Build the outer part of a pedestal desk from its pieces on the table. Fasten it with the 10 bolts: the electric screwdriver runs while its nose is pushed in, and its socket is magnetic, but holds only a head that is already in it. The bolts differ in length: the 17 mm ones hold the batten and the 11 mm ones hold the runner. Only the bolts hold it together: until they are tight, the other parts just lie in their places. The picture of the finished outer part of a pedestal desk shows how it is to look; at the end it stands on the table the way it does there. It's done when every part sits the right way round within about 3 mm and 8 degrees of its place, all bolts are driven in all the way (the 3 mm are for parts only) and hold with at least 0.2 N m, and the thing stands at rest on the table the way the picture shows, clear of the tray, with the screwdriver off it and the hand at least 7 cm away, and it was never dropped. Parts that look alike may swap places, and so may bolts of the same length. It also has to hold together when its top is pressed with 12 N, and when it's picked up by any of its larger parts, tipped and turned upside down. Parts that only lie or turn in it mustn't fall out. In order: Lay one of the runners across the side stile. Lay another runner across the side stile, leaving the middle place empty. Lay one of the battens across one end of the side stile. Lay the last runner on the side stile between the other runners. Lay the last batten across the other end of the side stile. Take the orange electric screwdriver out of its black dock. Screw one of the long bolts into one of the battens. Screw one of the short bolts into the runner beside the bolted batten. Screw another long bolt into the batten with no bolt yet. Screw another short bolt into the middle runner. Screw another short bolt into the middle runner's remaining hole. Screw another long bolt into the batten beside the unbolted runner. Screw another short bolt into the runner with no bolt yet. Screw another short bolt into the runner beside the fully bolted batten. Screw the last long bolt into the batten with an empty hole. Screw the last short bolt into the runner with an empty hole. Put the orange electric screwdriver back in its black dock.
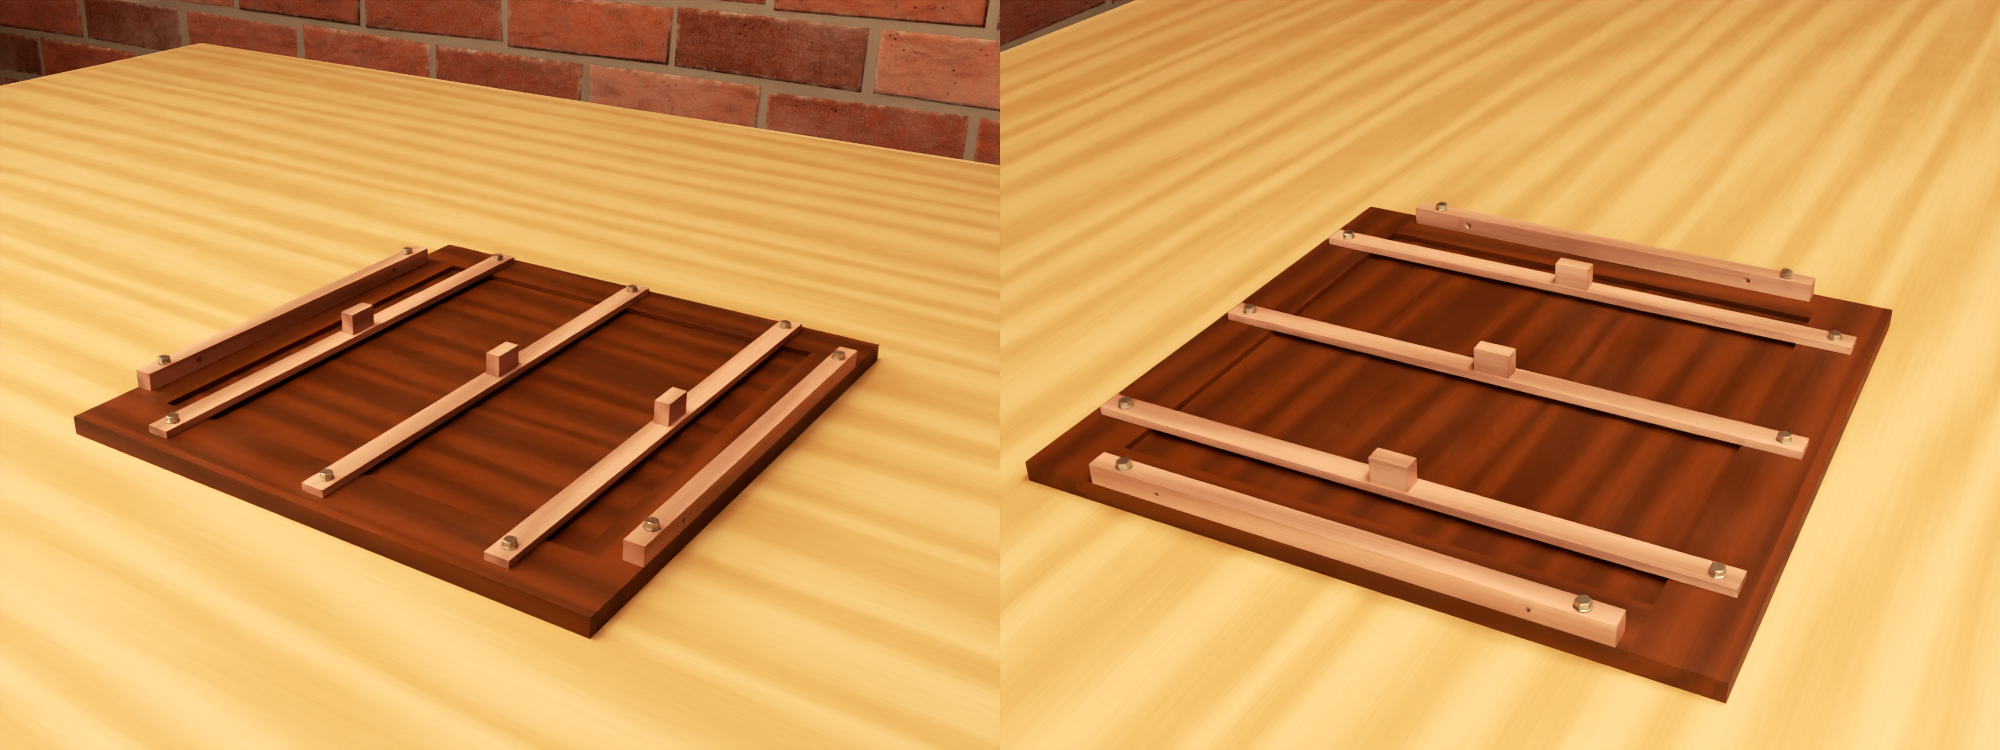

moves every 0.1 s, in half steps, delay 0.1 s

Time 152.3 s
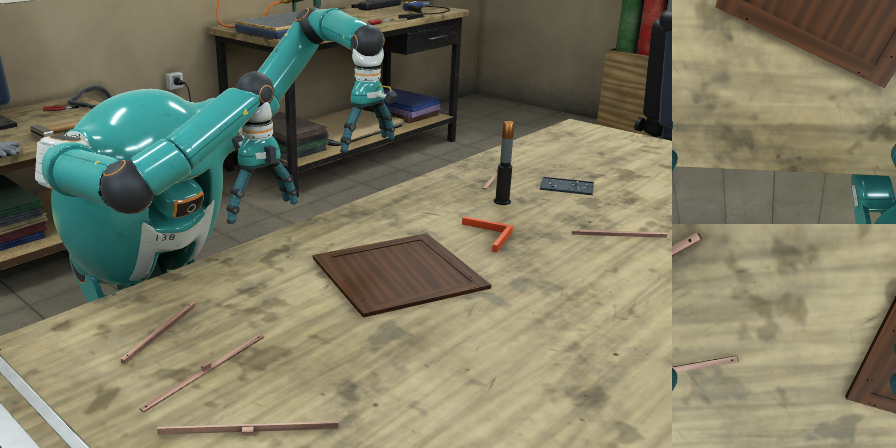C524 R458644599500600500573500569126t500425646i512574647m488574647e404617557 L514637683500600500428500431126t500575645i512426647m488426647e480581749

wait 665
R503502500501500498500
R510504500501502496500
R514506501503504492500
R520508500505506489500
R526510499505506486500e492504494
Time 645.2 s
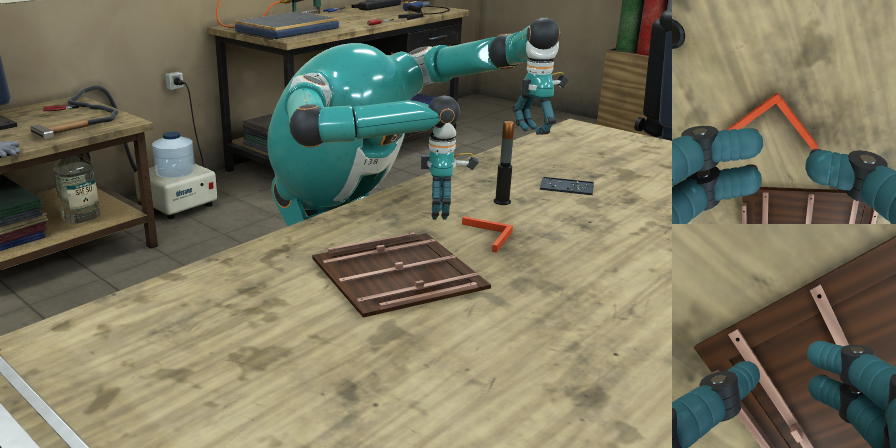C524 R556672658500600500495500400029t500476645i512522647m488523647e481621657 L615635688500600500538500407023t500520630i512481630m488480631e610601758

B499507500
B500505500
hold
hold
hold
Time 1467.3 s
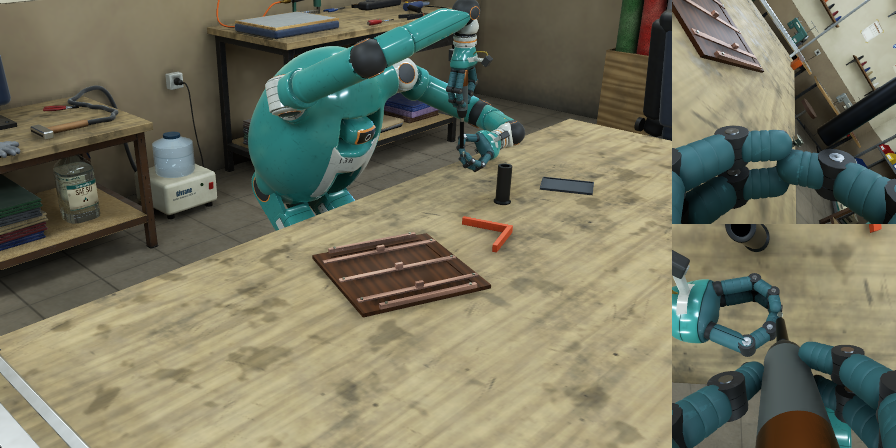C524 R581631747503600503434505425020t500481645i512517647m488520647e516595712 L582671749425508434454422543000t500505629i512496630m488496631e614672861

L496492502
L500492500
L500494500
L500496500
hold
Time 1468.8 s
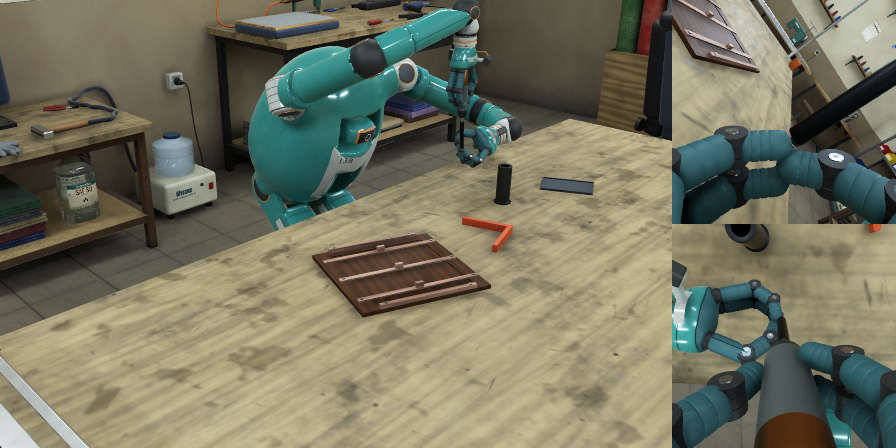C524 R581631747503600503434504425020t500481645i512517646m488520646e516595712 L581668749425508434454422543000t500505629i512495630m488496631e615671862

L500498503
L496498502
hold
L500498500
L502500501
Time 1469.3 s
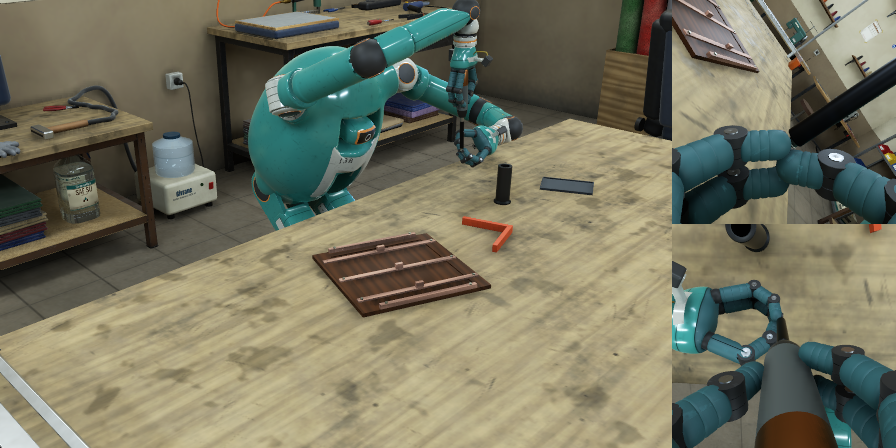C524 R581631747503600503434505425020t500481645i512517646m488520646e516595712 L581668750425508434454422543000t500505629i512495630m488496631e615671862

L502504501
L502510501e499498502
L502514501
L502514501
R500498500 L500512500
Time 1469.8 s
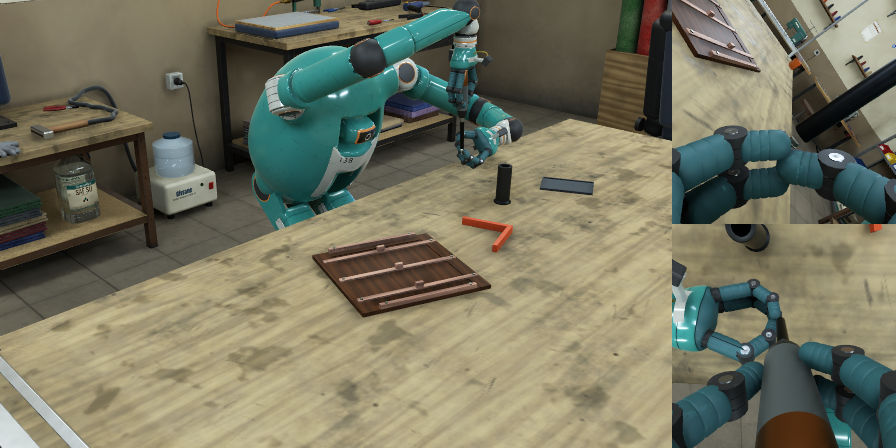C524 R581631747503600503434505425020t500481645i512517646m488520647e516594712 L581670750425508434454422543000t500505629i512495630m488496631e614671863

L501508498
L504504495
hold
hold
hold
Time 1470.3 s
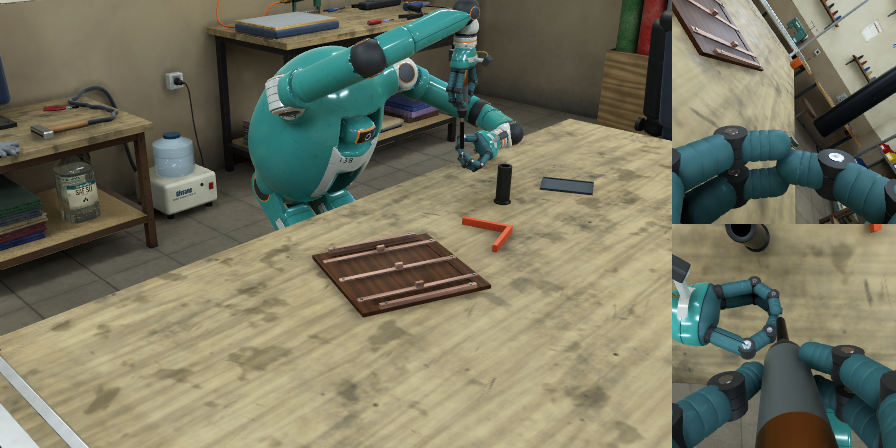C524 R581631747503600503434505425020t500481645i512517646m488520647e516594712 L582672749425508434454422543000t500505629i512495630m488496631e614672862

L500500500
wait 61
Rm500484494
hold
hold
hold
hold
hold
hold
hold
hold
hold
hold
hold
hold
L499494502
L496488502
L496488502
L497488500
L498492499
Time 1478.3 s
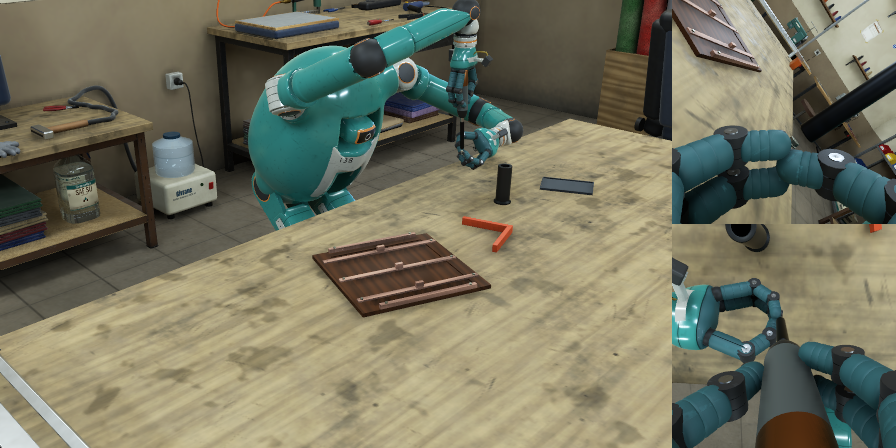C524 R581631747503600503434505425020t500481645i512517646m488520647e516594712 L581670750425508434454422543000t500505629i512495630m488496631e614671862

L498496499
L500498500
L502496501
L500498500
L497500500
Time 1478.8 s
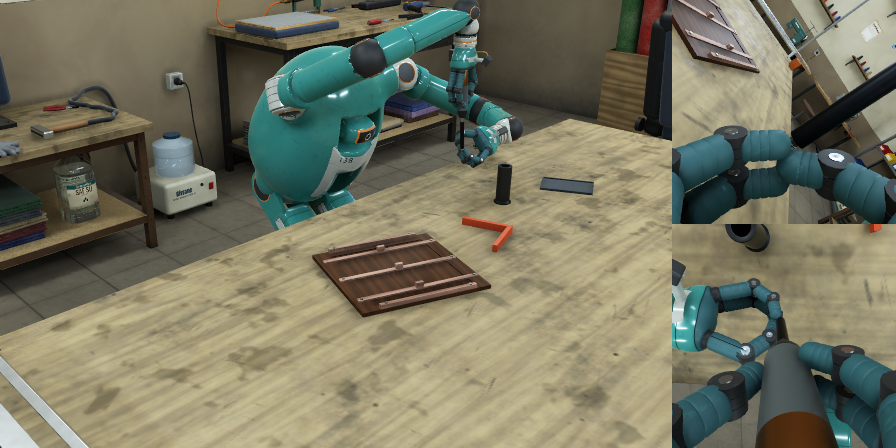C524 R581631747503600503434505425020t500481645i512517646m488520647e516594712 L581668750425508434454422543000t500505629i512495630m488496631e615671862

L497500498
L501500496
L502500497
L504498501
L504496505
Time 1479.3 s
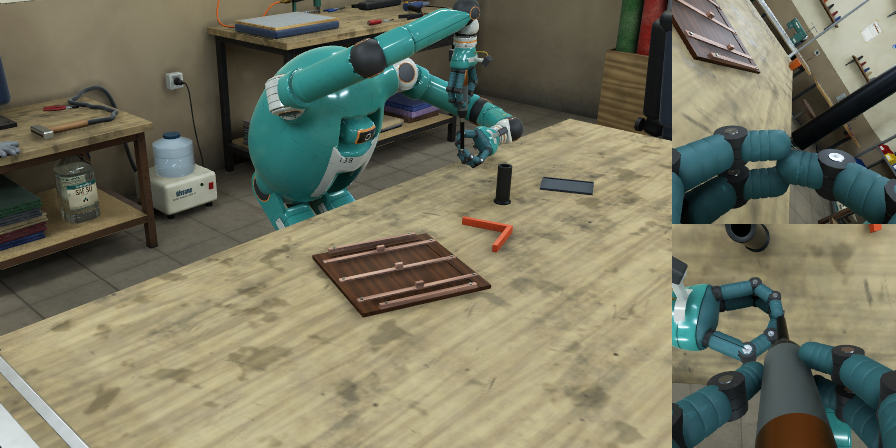C524 R581631747503600503434504425020t500481645i512517646m488520647e516594712 L581668749425508434454422543000t500505629i512495630m488496631e615671861

L500498507
L495498504
L494500501
L498500499
hold
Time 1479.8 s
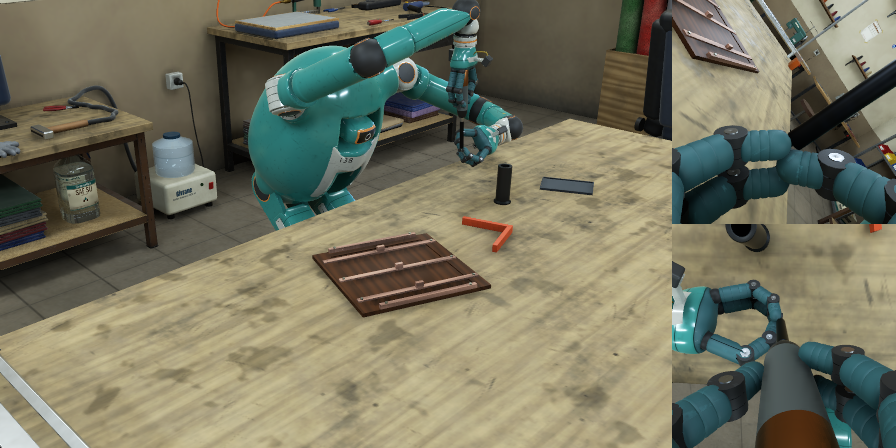C524 R581631747503600503434505425020t500481645i512517646m488520646e516594712 L581668750425508434454422543000t500505629i512495630m488496631e615670862

L501498498
hold
L500502500
L500504500
L502508501
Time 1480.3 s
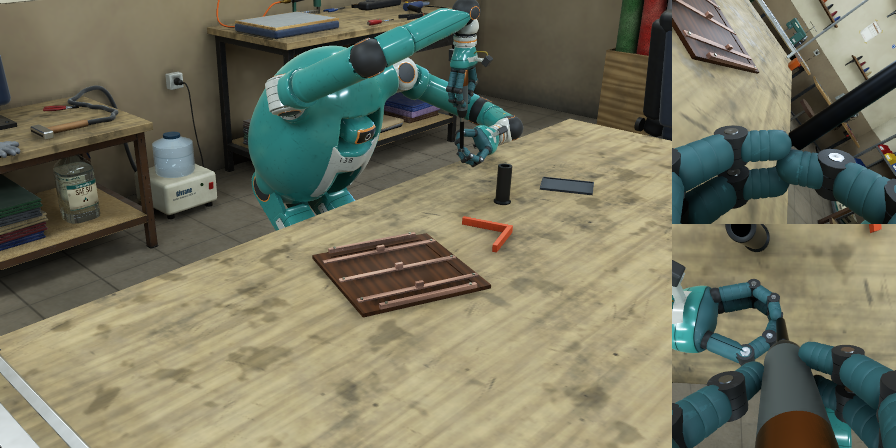C524 R581631747503600503434505425020t500481645i512517646m488520646e516594712 L581668750425508434454422543000t500505629i512495630m488496631e615671862

L500512503
L500514503
L502514501
L504510498
L505504496
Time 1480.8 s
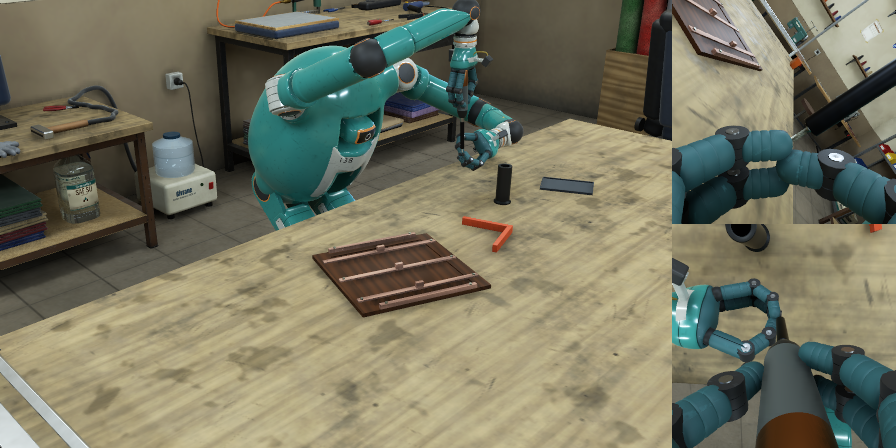C524 R581631747503600503434505425020t500481645i512517646m488520647e516594712 L582671750425508434454422543000t500505629i512496630m488496631e614672862

L504500495
hold
hold
hold
hold
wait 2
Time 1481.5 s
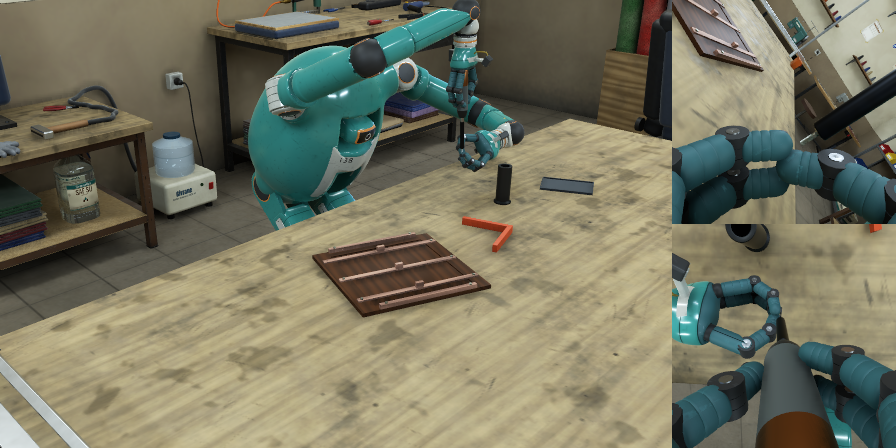C524 R581631747503600503434505425020t500481645i512517646m488520647e516594712 L582671749425508434454422543000t500505629i512496630m488496631e614672862

hold
hold
hold
hold
hold
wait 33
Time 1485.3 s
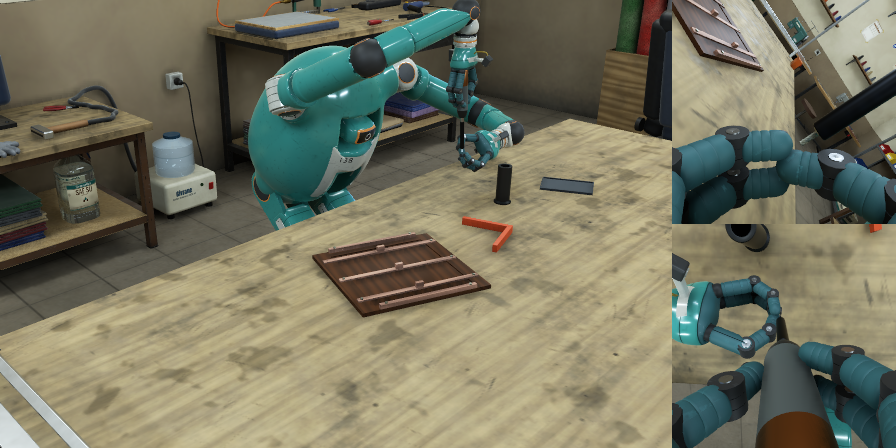C524 R581631747503600503434505425020t500481645i512517646m488520647e516594712 L582671749425508434454422543000t500505629i512496630m488496631e614672862

hold
hold
hold
hold
hold
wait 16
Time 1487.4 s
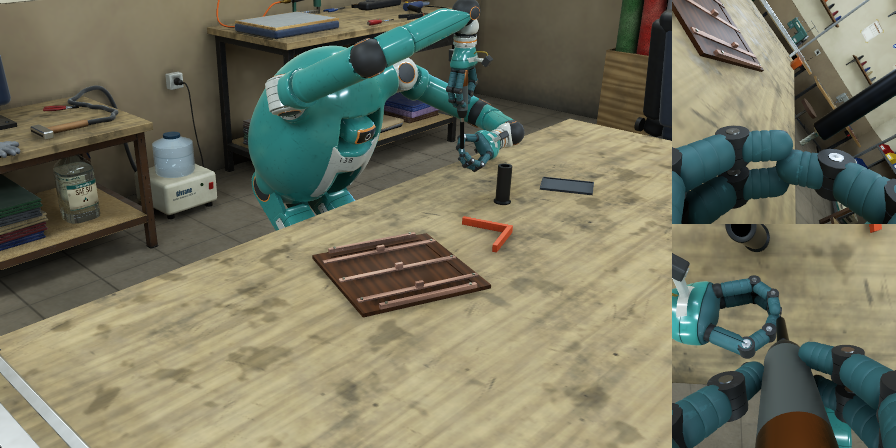C524 R581631747503600503434505425020t500481645i512517646m488520647e516594712 L582671749425508434454422543000t500505629i512496630m488496631e614672862

hold
hold
hold
hold
hold
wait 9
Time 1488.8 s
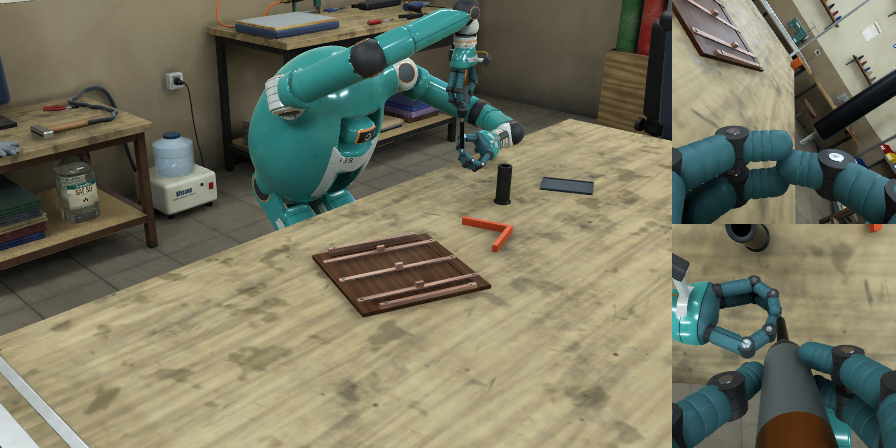C524 R581631747503600503434505425020t500481645i512517646m488520647e516594712 L582671749425508434454422543000t500505629i512496630m488496631e614672862

hold
hold
hold
hold
hold
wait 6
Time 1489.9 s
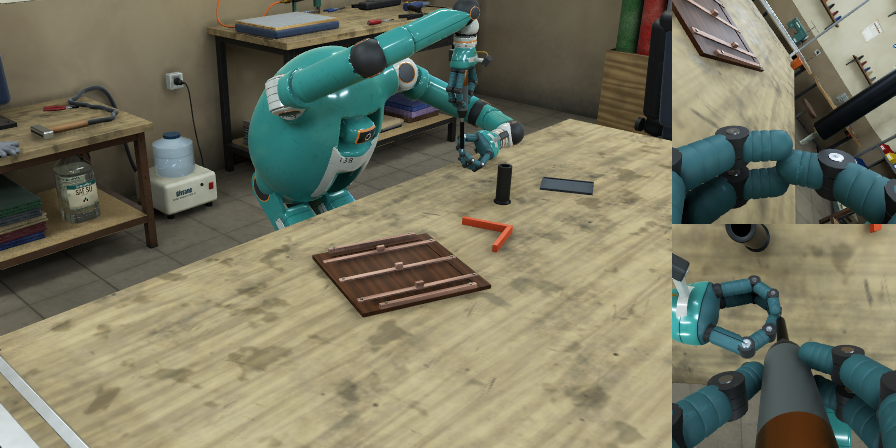C524 R581631747503600503434505425020t500481645i512517646m488520647e516594712 L582671749425508434454422543000t500505629i512496630m488496631e614672862

hold
hold
hold
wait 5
R498492499 L502500501
R497482498 L503500502
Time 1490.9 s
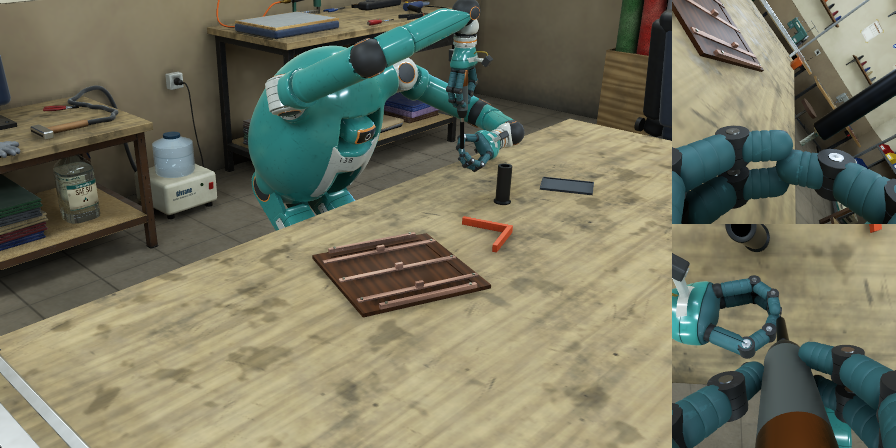C524 R581631747503600503434504425020t500481645i512517646m488520647e516594712 L582671749425508434454422543000t500505629i512496630m488496631e614672862

R486480482499500502500 L507502507
R468488462 L513504512
R452496443e446488456 L515504516504500495500
R443500429499500502500e430484450 L516500519510500490500
R436502424 L514498525515500483500
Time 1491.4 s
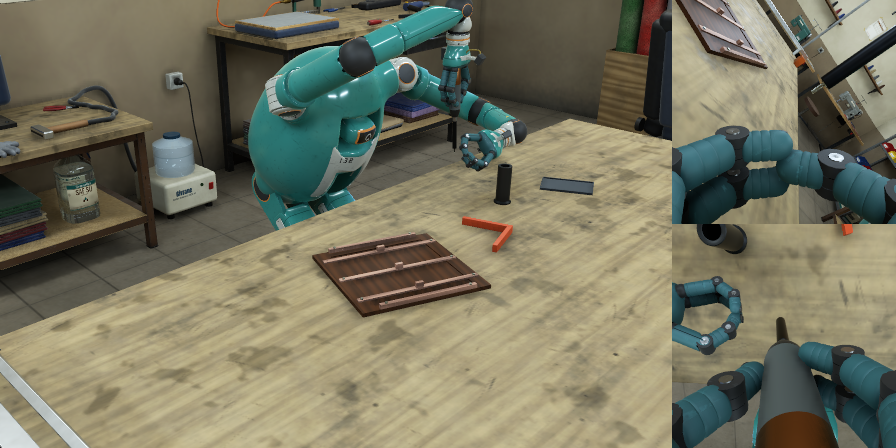C524 R573628737503600502434503425020t500481645i512517646m488520647e509592707 L585672752426511434452423541000t500505629i512496630m488496631e614671864

R435504426499500502500 L511498525517500480500
R434502425 L510498527521500478500
R430500422499500502500e421502460 L510496527523500475500e517422517
R429502421498500503500e413492469 L507498527523502475500
R432506423 L506496526523502475500
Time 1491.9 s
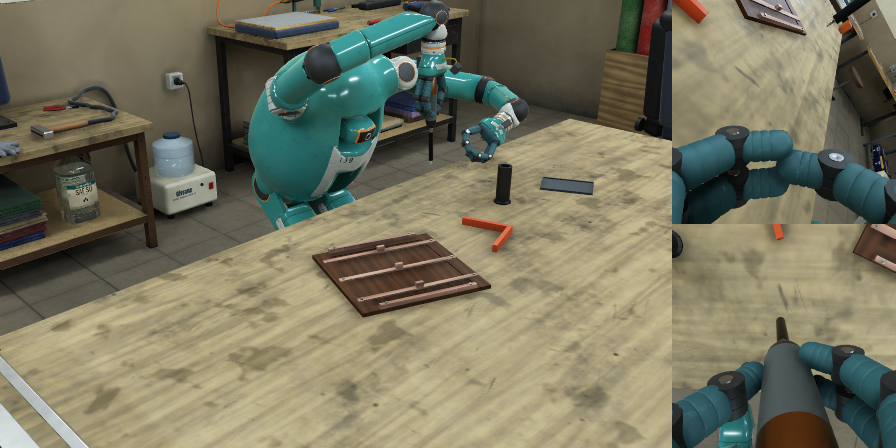C524 R554629716502600501434502425020t500481645i512517646m488520646e488593693 L589672760431538438436428527000t500505629i512496630m488496631e619655869

R435508426 L504498525523500475500
R438510425499500502500e431512480 L505496524523500475500
R437512427498500503500 L505498524523500475500
R436514431 L505496524523500475500
R434516430 L507498525523500475500
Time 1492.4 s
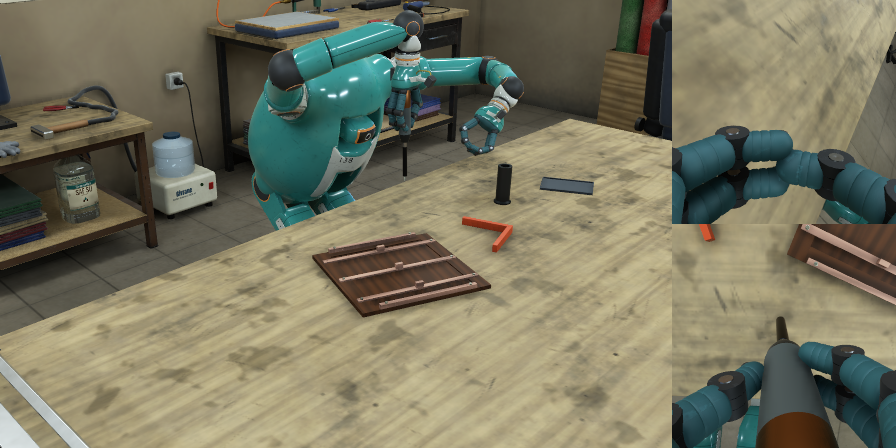C524 R536632696500600500434500425020t500481645i512517646m488520646e468596687 L590672767444566450420441513000t500505629i512496630m488496631e621639871

R436516429499500502500 L508498526523500475500
R438518425 L508496526524500473500
R441520425498500503500e443514501 L507496525524502473500
R438522425 L507496525523502475500
R437524427497500500500 L507498525523500475500
